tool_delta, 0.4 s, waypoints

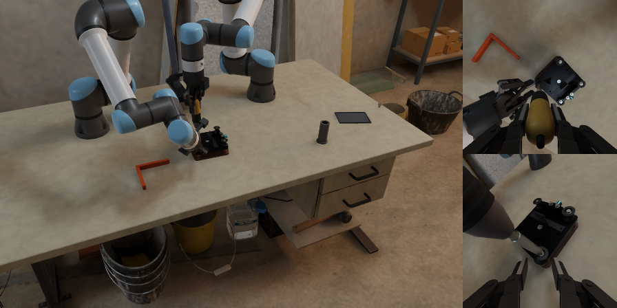R -126 866 1254, 11 68 72, 82 35 -45, 39. L -126 717 1294, 0 100 1, 44 -1 90, 34. Camera 1715, 1 59 81, 100 -1 0

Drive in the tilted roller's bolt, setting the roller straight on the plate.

R499502530501500500500 L500500499500500500490
